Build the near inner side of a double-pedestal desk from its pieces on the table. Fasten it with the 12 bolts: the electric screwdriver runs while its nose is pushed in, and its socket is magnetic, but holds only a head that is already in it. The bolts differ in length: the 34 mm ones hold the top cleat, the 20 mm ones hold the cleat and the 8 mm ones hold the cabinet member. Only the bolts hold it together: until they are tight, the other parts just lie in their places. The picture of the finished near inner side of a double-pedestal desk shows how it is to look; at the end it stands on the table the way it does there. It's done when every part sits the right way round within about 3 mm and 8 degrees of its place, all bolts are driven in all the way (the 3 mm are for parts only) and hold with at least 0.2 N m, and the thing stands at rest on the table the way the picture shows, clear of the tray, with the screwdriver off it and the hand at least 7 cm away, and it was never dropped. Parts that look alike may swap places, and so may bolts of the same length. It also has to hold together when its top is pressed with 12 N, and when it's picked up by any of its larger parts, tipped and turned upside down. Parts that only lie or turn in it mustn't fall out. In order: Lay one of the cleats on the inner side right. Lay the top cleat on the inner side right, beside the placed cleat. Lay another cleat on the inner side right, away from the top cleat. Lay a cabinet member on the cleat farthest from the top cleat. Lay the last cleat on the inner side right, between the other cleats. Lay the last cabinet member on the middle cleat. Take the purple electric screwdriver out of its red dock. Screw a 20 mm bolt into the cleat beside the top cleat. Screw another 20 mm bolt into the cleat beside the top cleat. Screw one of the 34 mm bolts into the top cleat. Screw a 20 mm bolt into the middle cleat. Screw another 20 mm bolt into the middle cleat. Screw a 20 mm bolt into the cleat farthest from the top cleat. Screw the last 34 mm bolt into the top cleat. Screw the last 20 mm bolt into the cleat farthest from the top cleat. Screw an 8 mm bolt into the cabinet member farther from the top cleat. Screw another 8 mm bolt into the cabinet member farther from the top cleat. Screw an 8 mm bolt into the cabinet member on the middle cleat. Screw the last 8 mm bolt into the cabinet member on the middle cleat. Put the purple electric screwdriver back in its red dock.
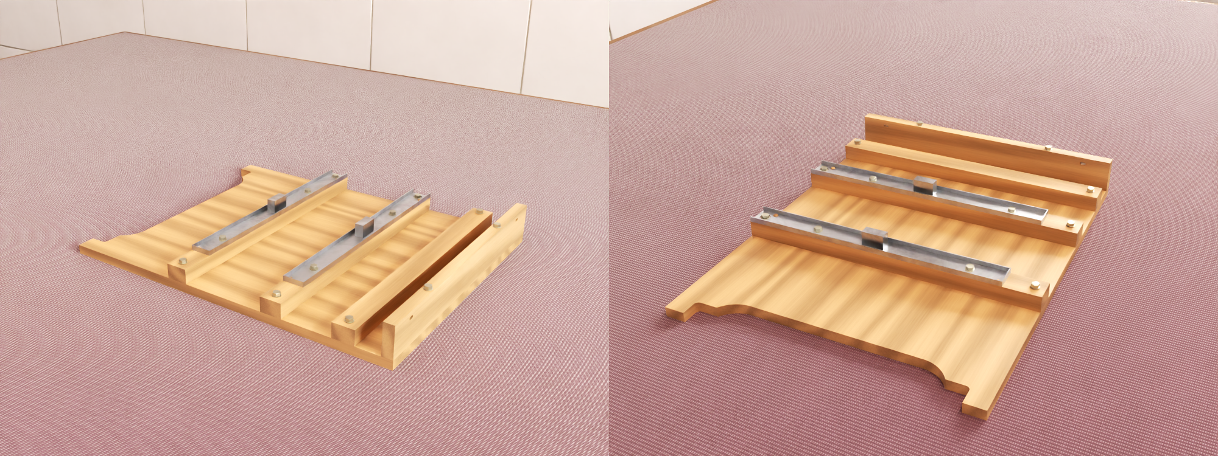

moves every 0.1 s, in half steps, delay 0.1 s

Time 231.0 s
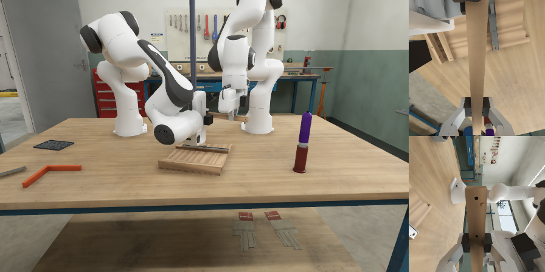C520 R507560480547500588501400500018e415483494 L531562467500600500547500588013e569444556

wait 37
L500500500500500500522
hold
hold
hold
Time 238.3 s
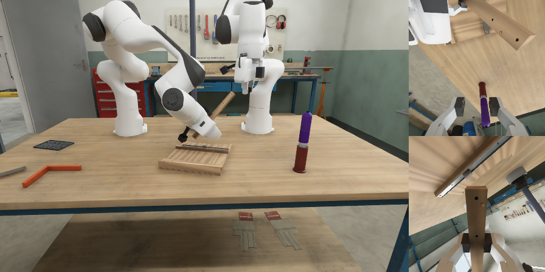C520 R505572479533554577431458559018e416472502 L543537465500600500547500588035e562444576

R498512494473480484500
R498512494475478483500
R497512492476478485500
R497512492476478485500
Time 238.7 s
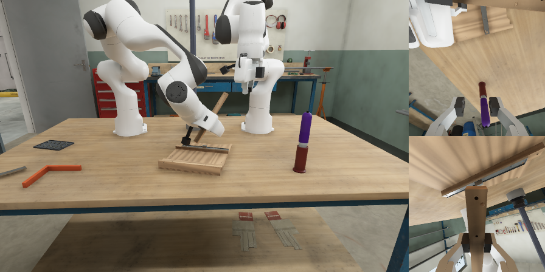C520 R505575478529563572419476554018e416471503 L543537465500600500547500588035e562444576

R500512494476476485500
R498512494476476485500
R498512494477476487500
R500512494477474487500
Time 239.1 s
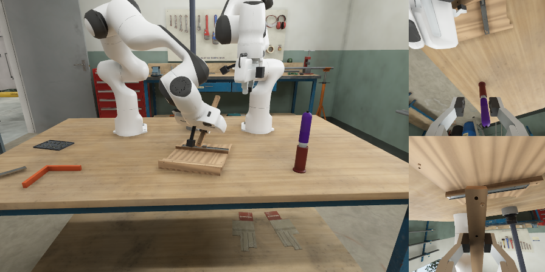C520 R504578476525572565409495541018e416470504 L543537465500600500547500588035e562444576

R500514494477472487500
R500514494477474489500
R497512492479474488500
R499512492479472488500
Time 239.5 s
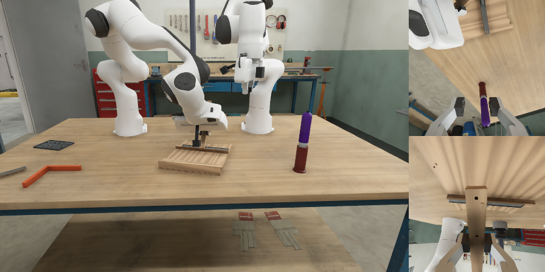C520 R504580475520580557403509522018e417469505 L543537465500600500547500588035e562444576

R499512490480472490500
R502512493480472490500
R500512494480470490500
R500510494480470492500
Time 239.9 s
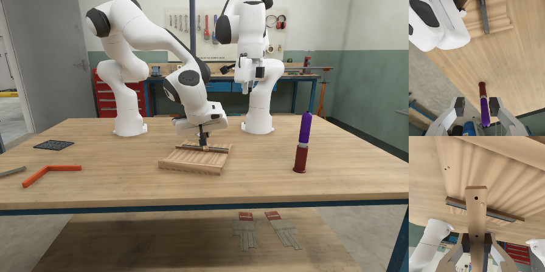C520 R504583473516587547402520496018e417468506 L543537465500600500547500588035e562444576

R500510494480470492500
R502510493480470492500
R502510493481468494500
R502510493483468493500e513498506
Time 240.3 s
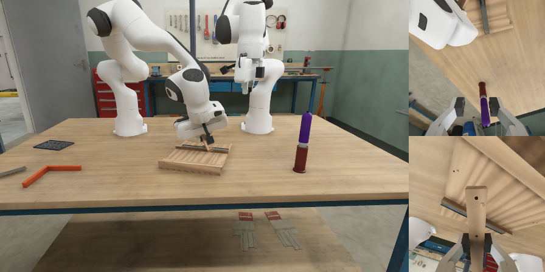C520 R504585472512592538406523474018e418468506 L543537465500600500547500588035e562444576

R502510495483468493500
R502512495484468495500
R504512494482468496500
R504514494482468496500
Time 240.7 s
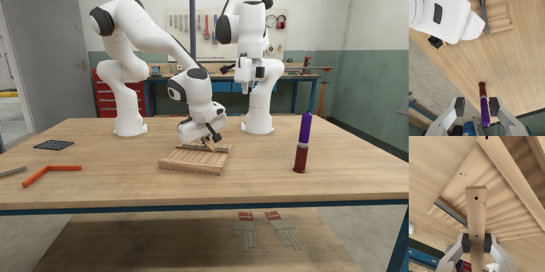C520 R505588470507596528419522446018e420468507 L543537465500600500547500588035e562444576

R502516493484468497500
R502516493485468499500
R502516495485468499500
R505514496485466499500
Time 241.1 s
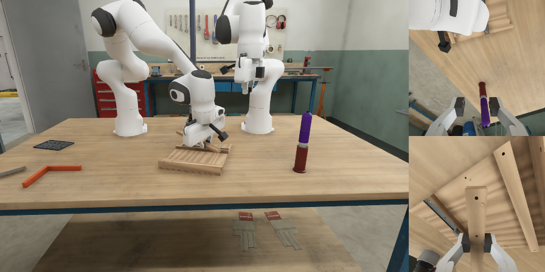C520 R505591469504598519432517428018e422469507 L543537465500600500547500588035e562444576

R502514495485466499500
R504514494485466499500
R505514496485466501500
R505518496488468502500
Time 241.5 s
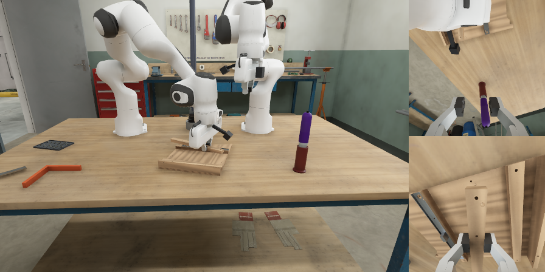C520 R506593468502600509453509412018e424470507 L543537465500600500547500588035e562444576

R505522496490474501500
R501528496492482501500
R501528497494488500500
R502524499
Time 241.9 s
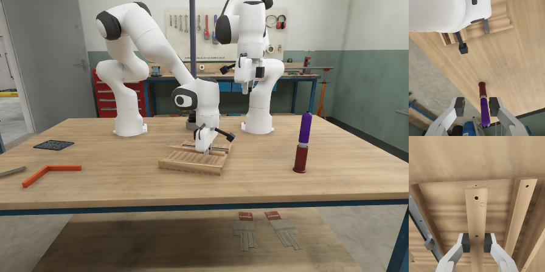C520 R507598467500600501471501404018e426472505 L543537465500600500547500588035e562444576

R502518499500498500500
R500510500
hold
hold
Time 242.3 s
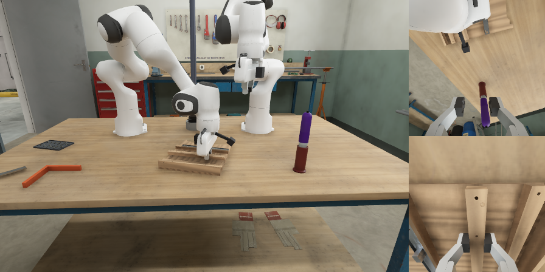C520 R507602467500600500474500403018e428475504 L543537465500600500547500588035e562444576

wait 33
R500502500
hold
R499506498
R499508498499500498500
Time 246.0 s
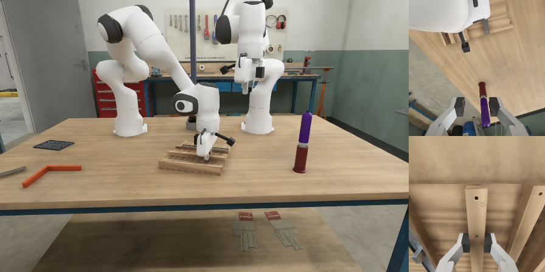C520 R507603467500600500474500403018e428475504 L543537465500600500547500588035e562444576

R500510500
R500510500
R500508500
R500506500500500500514
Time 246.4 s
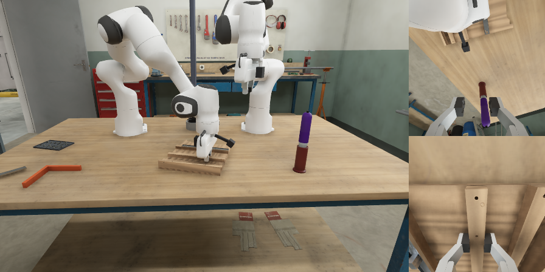C520 R507604467501600500474500403018e428476503 L543537465500600500547500588035e562444576

R500502500500500500508
R500502500
hold
hold
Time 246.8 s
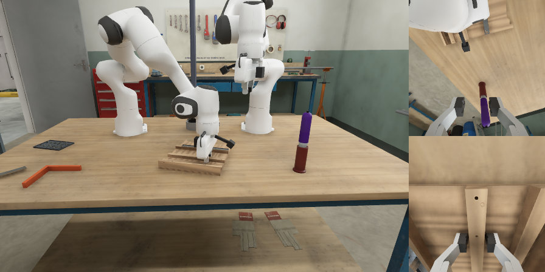C520 R507605467500600500474500403026e428476503 L543537465500600500547500588035e562444576

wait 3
R500498500500500500505
R500494500
R500488500
R500478500500500500497
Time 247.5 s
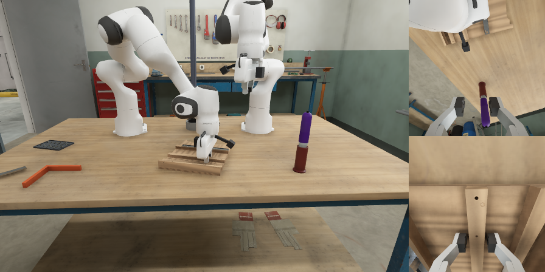C520 R507604467500600500474500403031e428476503 L543537465500600500547500588035e562444576

R500468500
R500462500
R499462498
R500470500
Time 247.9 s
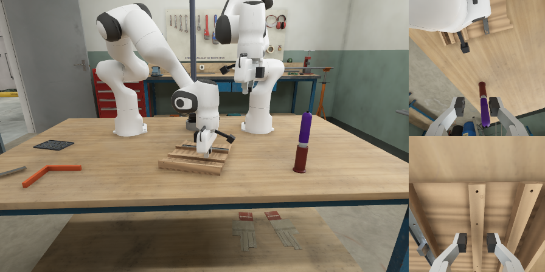C520 R507599467501600500474500403028e426472505 L543537465500600500547500588035e562444576

R500480500
R500490500
hold
hold
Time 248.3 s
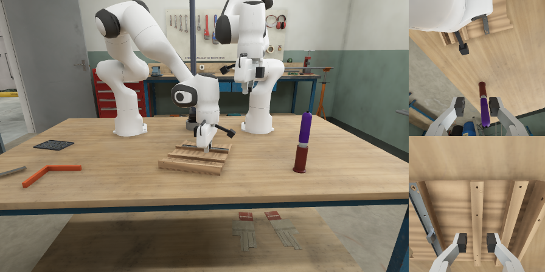C520 R507594467500600500474500403028e425470507 L543537465500600500547500588035e562444576

hold
Re469518472
hold
hold
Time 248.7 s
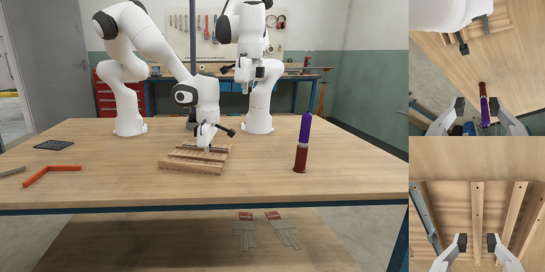C520 R507594467500600500474500403028e423471505 L543537465500600500547500588035e562444576

hold
hold
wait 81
R498500501500500500496
R489498498500504500500
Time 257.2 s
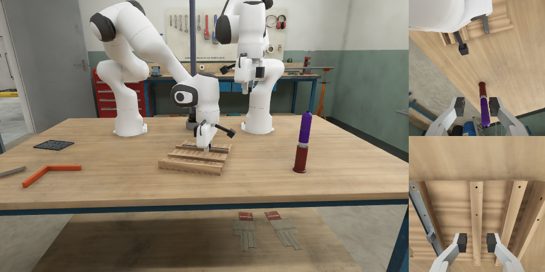C520 R507594467500600500474500403028e421472503 L543537465500600500547500588035e562444576

R475496494500508500500
R452492489500514500500
R431490483500520500500
R416486476500526500500
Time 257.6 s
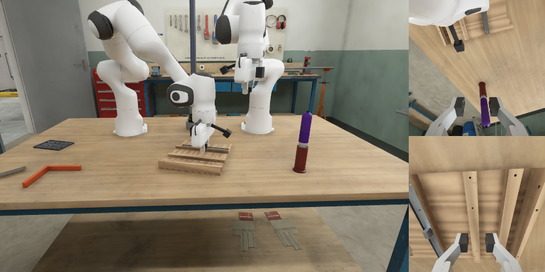C520 R500593465501600500467500406024e416468506 L543537465500600500547500588035e562444576

R407486475500528500500
R403488476500530500500
R401492477502532499500
R401492475503530501500
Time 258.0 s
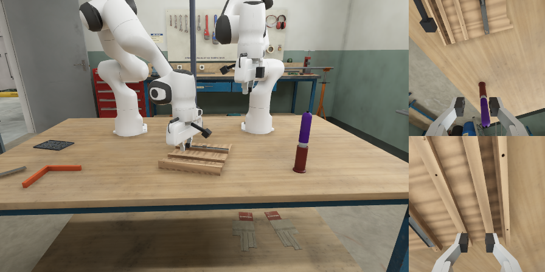C520 R483590461501600499450500413024e410463510 L543537465500600500547500588035e562444576

R401490475501530502500
R401490477501530502500
R399492477500532500500
R397494478500532500500
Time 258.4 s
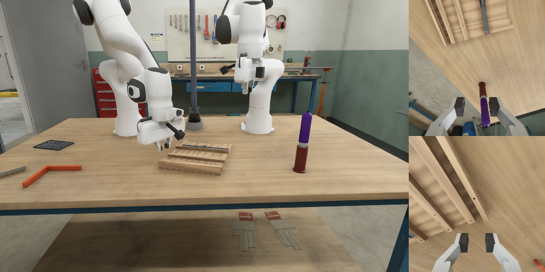C520 R460588455501600500430500429024e401457516 L543537465500600500547500588035e562444576

R397496478501530502500
R397498476501530502500
R397498478500530500500
R399496477500530500500
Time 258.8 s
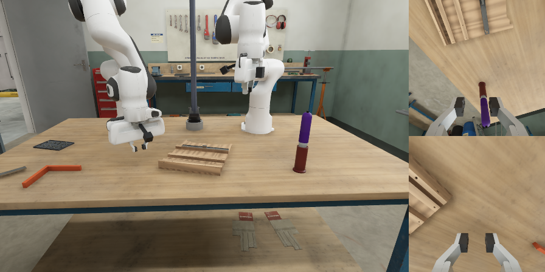C520 R441587451501600500417500444024e396455519 L543537465500600500547500588035e562444576

R399494477501530502500
R399494477501532502500
R397496476500532500500
R397500476500532500500
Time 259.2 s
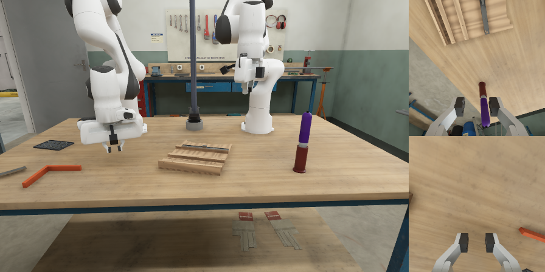C520 R417586445500600500406500467024e390454523 L543537465500600500547500588035e562444576

R397504478501530502500
R399504477501530502500
R397502476500530500500
R395502477500530500500
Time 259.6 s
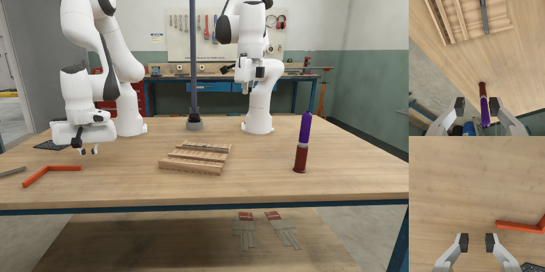C520 R398587441500600500401500486024e385455522 L543537465500600500547500588035e562444576

R395502479500532500500
R400504479500532500500
R400504479501530502500e477514489
R399506477499530503500
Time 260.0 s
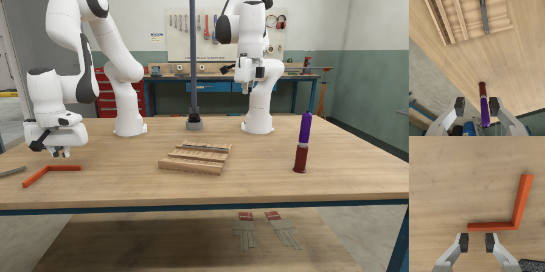C520 R374587436501600501401501512024e377458520 L543537465500600500547500588035e562444576

R399508475499530503500
R397510476500530500500
R399508475500530500500
R399510475498532501500
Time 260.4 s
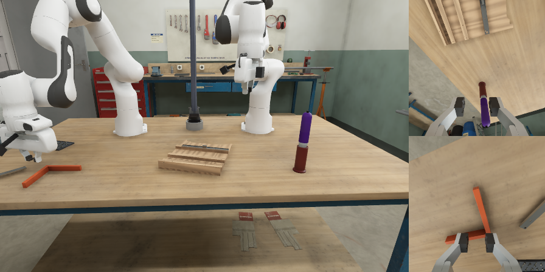C520 R355589431501600501405500530024e372462518 L543537465500600500547500588035e562444576

R405514475499532503500
R402514474501530502500
R406512473500528500500
R412512477498526501500
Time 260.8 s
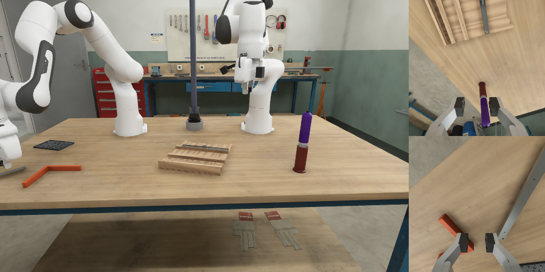C520 R331592425500600501416500553024e363472513 L543537465500600500547500588035e562444576

R427512483499522503500
R447508488499516503500
R470504491498510501500
R488500496
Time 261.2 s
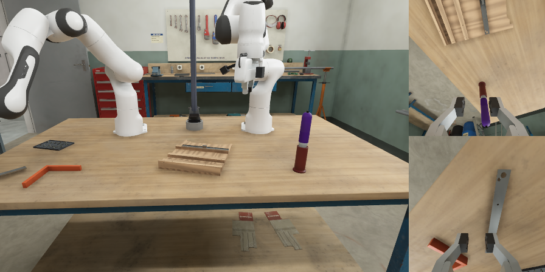C520 R317594422500600500424500566024e359477511 L543537465500600500547500588035e562444576

hold
hold
hold
hold
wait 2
